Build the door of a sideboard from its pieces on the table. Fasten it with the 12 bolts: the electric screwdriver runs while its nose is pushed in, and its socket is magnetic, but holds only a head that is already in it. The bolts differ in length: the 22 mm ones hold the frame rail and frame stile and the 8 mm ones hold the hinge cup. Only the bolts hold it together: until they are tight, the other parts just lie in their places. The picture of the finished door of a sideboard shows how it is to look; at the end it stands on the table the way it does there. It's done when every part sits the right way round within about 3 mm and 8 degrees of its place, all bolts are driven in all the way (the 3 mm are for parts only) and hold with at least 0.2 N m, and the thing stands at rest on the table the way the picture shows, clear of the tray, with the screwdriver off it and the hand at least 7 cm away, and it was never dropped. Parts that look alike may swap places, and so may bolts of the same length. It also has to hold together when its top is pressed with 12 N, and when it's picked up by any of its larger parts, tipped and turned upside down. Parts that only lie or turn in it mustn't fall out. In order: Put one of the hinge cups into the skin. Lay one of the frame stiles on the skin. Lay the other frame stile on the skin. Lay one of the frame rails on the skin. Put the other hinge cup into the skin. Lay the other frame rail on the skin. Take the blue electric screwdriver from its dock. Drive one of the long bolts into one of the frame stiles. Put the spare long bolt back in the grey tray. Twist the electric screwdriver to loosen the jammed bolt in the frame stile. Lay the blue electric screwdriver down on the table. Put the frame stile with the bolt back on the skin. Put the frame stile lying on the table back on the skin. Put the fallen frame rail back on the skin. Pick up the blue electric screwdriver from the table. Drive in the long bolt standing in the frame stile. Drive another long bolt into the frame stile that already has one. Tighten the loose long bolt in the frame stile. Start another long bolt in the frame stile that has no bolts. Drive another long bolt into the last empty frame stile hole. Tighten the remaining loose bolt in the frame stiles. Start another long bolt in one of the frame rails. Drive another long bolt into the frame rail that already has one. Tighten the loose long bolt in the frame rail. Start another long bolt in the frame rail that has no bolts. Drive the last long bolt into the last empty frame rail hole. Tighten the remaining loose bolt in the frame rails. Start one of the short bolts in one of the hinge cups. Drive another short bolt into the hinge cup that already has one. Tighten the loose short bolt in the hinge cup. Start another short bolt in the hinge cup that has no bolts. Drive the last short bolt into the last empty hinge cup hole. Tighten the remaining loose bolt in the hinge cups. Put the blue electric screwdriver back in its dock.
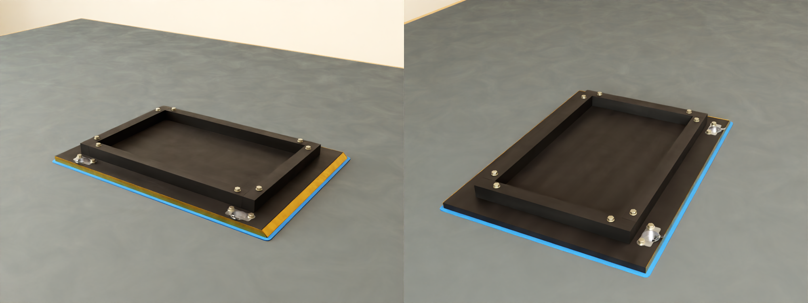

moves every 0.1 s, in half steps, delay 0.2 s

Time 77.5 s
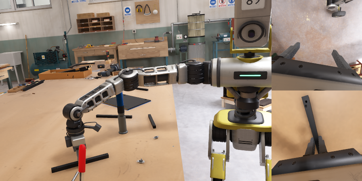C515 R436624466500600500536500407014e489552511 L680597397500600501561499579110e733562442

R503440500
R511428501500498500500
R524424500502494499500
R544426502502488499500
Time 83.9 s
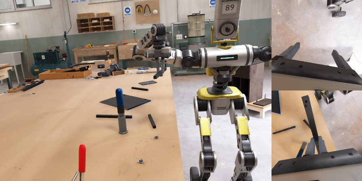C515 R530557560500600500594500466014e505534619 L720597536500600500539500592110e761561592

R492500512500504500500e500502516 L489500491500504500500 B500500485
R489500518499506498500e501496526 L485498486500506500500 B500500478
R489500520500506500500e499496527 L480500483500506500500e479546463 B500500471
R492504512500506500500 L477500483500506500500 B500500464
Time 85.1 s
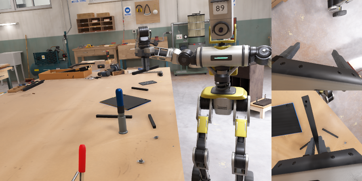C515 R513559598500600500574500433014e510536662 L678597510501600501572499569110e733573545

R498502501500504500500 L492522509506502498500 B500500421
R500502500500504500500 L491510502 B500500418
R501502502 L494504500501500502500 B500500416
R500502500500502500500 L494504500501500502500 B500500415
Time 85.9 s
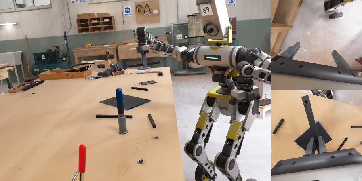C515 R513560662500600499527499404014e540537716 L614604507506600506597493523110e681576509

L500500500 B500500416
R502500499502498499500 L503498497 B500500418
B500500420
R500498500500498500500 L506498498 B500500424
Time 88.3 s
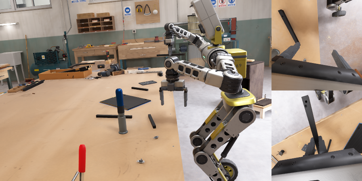C515 R568557733500600500465501406014e628534757 L543597543500600500591500459110e599562502

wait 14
L497502497500498500460
L491504489500494500460e505480496
L482510476500490500460e506470495
L467516459500480500472
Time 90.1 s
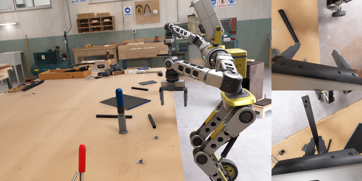C515 R568557733500600500465501406014e628534757 L543597543500600500591500459106e599562502

L456524446500472500500
L444528435500466500500
L438530432500464500500
L436530429500464500500e468536518
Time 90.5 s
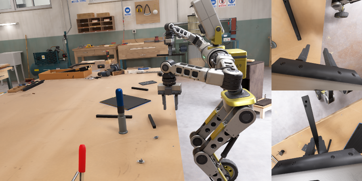C515 R568557733500600500465501406014e628535757 L536601535501600500596499472047e599559502

L437530427498464501500
L444526432498468501500
L454522444498474501500
L469514461498482501500
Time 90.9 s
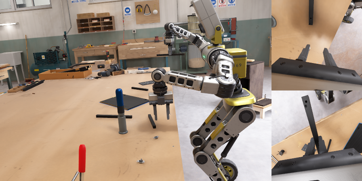C515 R568557733500600501465501406014e628534757 L523607520501600501600499498047e592568505

L482508479498488501500
hold
hold
L500500500
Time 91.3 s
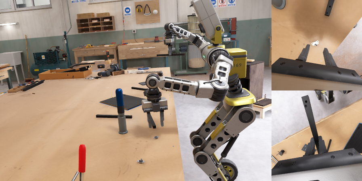C515 R568557733500600500465501406014e628534757 L517610511501600501599499512047e586571508

hold
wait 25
L500502500501496502500
L499506498504486502500
L499514498508472506500
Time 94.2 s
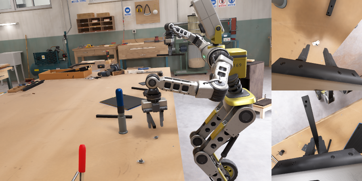C515 R568557733500600501465501406014e628534757 L516610511500600500599500514047e586571508

L498522501514456509500
L500528500519446510500
L497530497522442510500
L497530497519448507500
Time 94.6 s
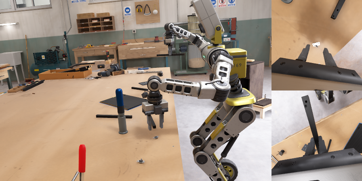C515 R568557733500600500465501406014e628534757 L516613511496600505594502533047e589572507

L497526497514462504500
L499524498508478503500
L500522500
L500518500501498502500
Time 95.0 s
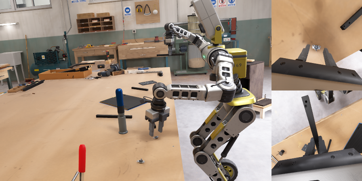C515 R568557733500600500465501406014e628534757 L515619510487598515578500563047e594572506

L500514500
L500510500
L500508500
hold
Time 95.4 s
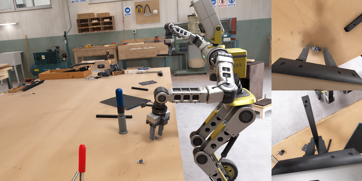C515 R568557733500600500465501406014e628534757 L515623510485597517573499568047e596574506

hold
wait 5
L500500500500500500493
hold
hold
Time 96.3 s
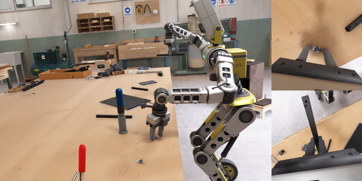C515 R568557733500600501465501406014e628534757 L515624510485597517574500568047e596574506

L500500500500500500493
hold
L500500500500500500493
hold
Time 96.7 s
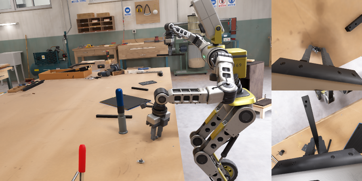C515 R568557733500600501465501406014e628534757 L515624510485597517574500568033e596574506

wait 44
L500496500
L498488501
L498474501
L501454502
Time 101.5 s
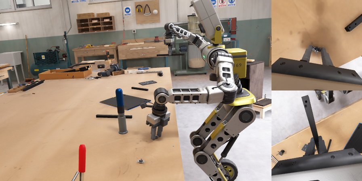C515 R568557733500600501465501406014e628534757 L515624510485597517574500568032e596574506

L502438506500496497500
L501436520502486496500
L500446540502474493500
L500462561502458490500
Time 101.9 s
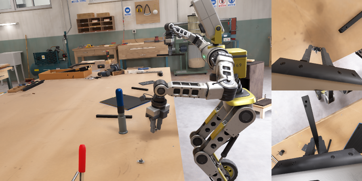C515 R568557733500600501465501406014e628534757 L515613511486598517572499570032e595570505

L498476581502446487500e473524515
L500486592504438486500
L500488598504434486500e462520520
L499488599502432487500e458502518
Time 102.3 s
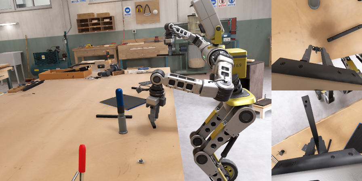C515 R568557733500600501465501406014e628534757 L515606526488598513545493589032e591571506

L496488599502432487500e453496522
L497488600502432487500e447494527
L497488600501432489500e444490530
L497488598499432490500e444488533
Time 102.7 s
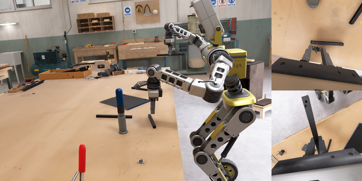C515 R568557733500600501465501406014e628534757 L515603546492599509497490599032e582573511

L499488594501432492500e442482537
L499488594501432492500e443478541
L499488596499432493500e440472547
L499488599498432491500e440466552
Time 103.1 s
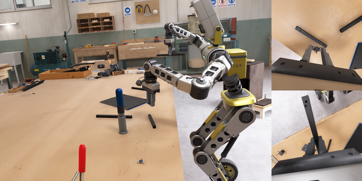C515 R568557733500600501465501406014e628534757 L514601567495600505450493586032e570570518

L500488595498436491500e442464555
L498488584498442494500e451464553
L497492566497452497500e464468544
L498494544499466498500
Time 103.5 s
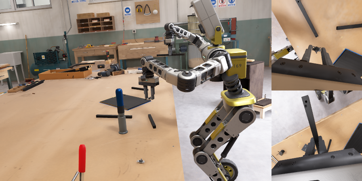C515 R568557733500600501465501406014e628534757 L514598587499600501416499553032e557564529

L501496526499480498500e489486518
L501500510
hold
hold
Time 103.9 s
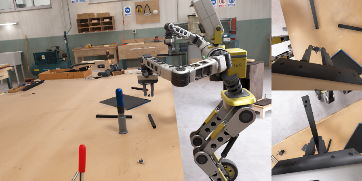C515 R568557733500600501465501406014e628534757 L514597596500600499406501534032e551559536

L500500500
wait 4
R504500502 L498500504 B500500493
R512500508500504500500e516502500 L495500515500502500500 B500500481
R526500517500508500500e533500498 L492498533500508500500 B500500465
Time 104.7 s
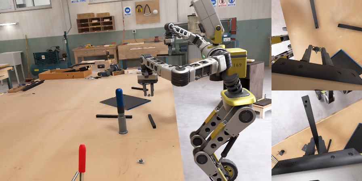C515 R568557733500600500465501406014e628534757 L514597596500600499406501534032e551558536

R520504517498510501500 L494498548500512500500 B500500451
R508508509498512501500 L493500553500512500500 B500500440
R500512506500512500500 L495502549501510502500 B500500433
R501508504500510500500 L500500540501510502500 B500500428
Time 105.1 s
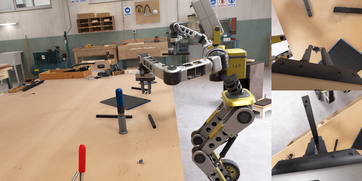C515 R582557741500600500452500412014e645535756 L511597613501600500412501547032e541559550

R503506503500506500500 L504498529 B500500426
R501502502500504500500 L502500517500504500500 B500500427
L500500503 B500500432
R499496498502498499500 L496500490500498500500 B500500441
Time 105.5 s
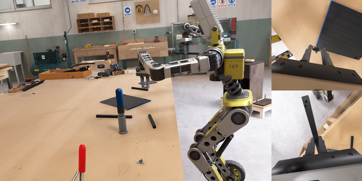C515 R607559750500600500430500429014e672537752 L512597648500600500428500569032e526558579

R497494497502494499500 L493498477501494502500 B500500452
R496492495499490498500 L488500465500492500500 B500500466
R498490494499490498500 L485500455500490500500 B500500481
R498488494502488499500 L484502448500488500500
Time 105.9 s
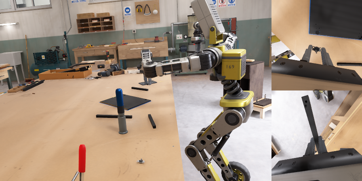C515 R630559753500600500419500442014e693537743 L517597668500600500440500580032e519558598

R482492494502488499500 L485502449500488500500
R472498498500490500500e480484507 L489500462499490498500
R479502500 L494500481
R490502501e491506508 L498500494500498500500
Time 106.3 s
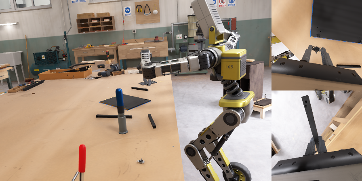C515 R632557752501600501422501438014e696533741 L515597662500600500437500577032e517559592

R497498500
hold
Re495510504 L502500499
hold
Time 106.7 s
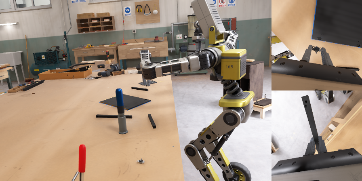C515 R629557752501600500423501436014e693533743 L514597660500600500434500576032e517559590

R500500500
L500500500
hold
hold
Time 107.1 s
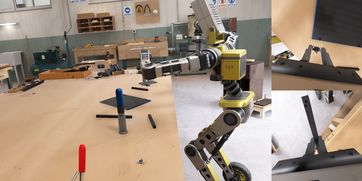C515 R629557752500600500423501436014e693535743 L514597659500600500435500576032e517559589

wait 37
L498506501
L497516500500498500500
L493534501
L486552502500496500500
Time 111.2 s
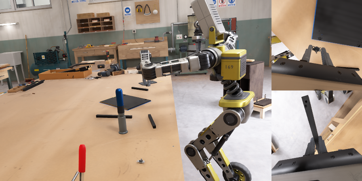C515 R629557752500600500423501436014e693534743 L514598659500600500435500576032e517559589

L484560503500496500500
L487560503500496500500
L491546502500496500500
L494530500
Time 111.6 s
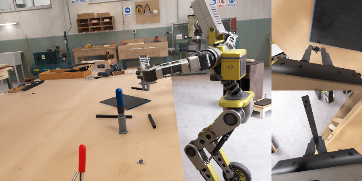C515 R629557752500600500423501436014e693534743 L512606660500600500433501574032e518563589

L497514500
hold
hold
hold
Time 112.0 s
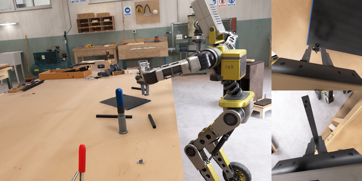C515 R629557752500600500423501436014e693534743 L510615660500600500431501573032e518566589

L500500500
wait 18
L498504501
L498508501
L500516503
L500518503
L498520501
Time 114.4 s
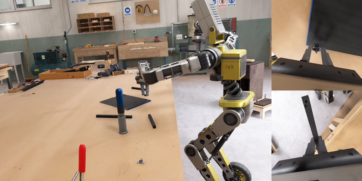C515 R629557752500600500423501436014e693534743 L510616660500600500431501573032e518567589

L498520501
L500518500
L500514500
L500510500
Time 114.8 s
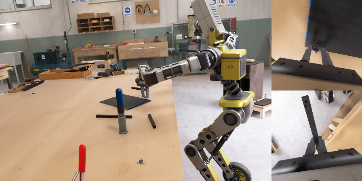C515 R629557752500600500423501436014e693534743 L510620661500600499431501573032e519568590

L500508500
L499506498
hold
L497500497
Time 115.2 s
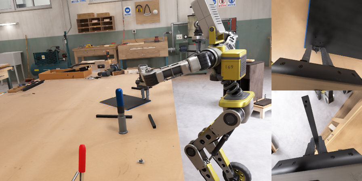C515 R629557752500600500423501436014e693534743 L510622661500600499431501573032e519569589

hold
L497500497
hold
L499502498
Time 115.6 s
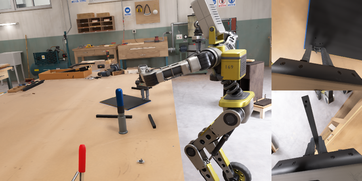C515 R629557752500600500423501436014e693534743 L510623660500600500431501573032e519569589

hold
L499504498
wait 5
L497502497500500500514
L497502497500500500510
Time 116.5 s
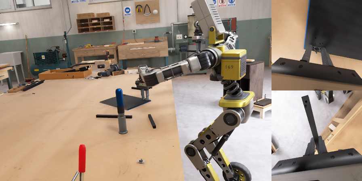C515 R629557752500600500423501436014e693534743 L510623660501600500431500573032e519569589

hold
hold
L501498502
L501494502
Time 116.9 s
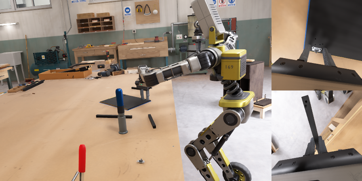C515 R629557752500600500423501436014e693534743 L509623660501600500431500573042e519569589

L500484503
L498470501
L498460501
L500460500
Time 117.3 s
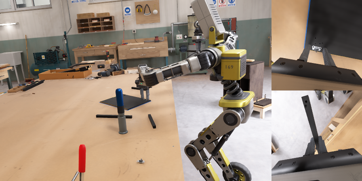C515 R629557752500600500423501436014e693534743 L509621660501600500431501573042e519569589

L501466502
L501476502
L501488502
hold
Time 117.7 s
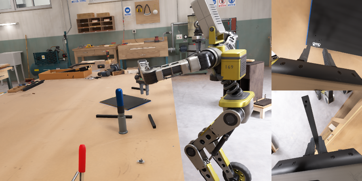C515 R629557752500600500423501436014e693534743 L509613660500600500431500573042e518566589

L500498500
hold
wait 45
R496502498502504499500 L500496500
R489506494503512495500 L501488502
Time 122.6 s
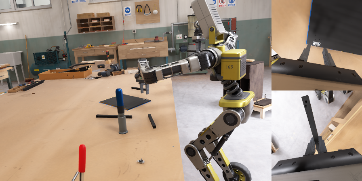C515 R629557752500600500423501436014e693534743 L509612660501600500431500573042e518565589

R475512487507528486500 L502476506504506505503
R460518479513544478500 L500466516512516511500
R447520469515558471500 L498464528524526519500
R440522462512566468500e401418499 L498468541537536524500
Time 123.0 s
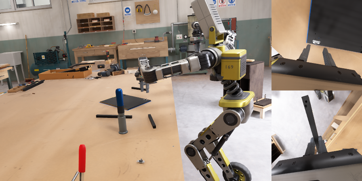C515 R626559750508600503415508448014e690531744 L510608661498600502434497575045e518564590

R438524459507568465500 L499472554545546524500
R435524456503570463500 L500474561549550523500
R432524453500570463500 L504474563552550521500
R432524453495570464500e378486484 L508474562556550515500
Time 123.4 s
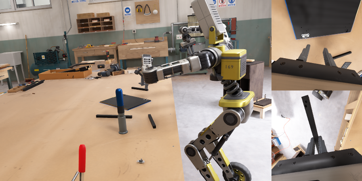C515 R613564742534594501406534493014e670515744 L509602671487594532460466585045e518564584

R432522453488570465500 L511472559559550510500
R431522451484570466500 L514470559559552504500
R431522448481570469500 L514468556557552498500
R427520447478570471500 L515468554557550493500
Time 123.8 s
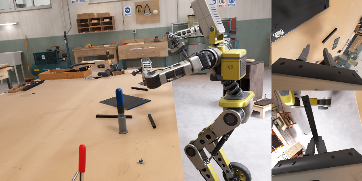C515 R600568733552583478423556531014e643512741 L511597682494575565492434575045e520569576

R424520446473570475500e453558509 L516466549559548489500
R422520446469572479500e475572519 L517466547558548484500
R420520450464572483500 L518468542552548481500
R415516454463572487500 L520468538547546478500
